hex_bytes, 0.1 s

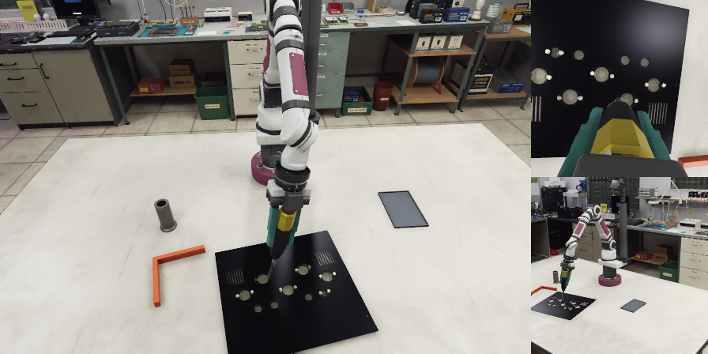R 14 538 461, -15 96 -21, -95 -20 -22, 33. Camera 675, -2 62 78, 100 3 0

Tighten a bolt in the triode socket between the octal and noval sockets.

7FD7D27FD79B804801FEB
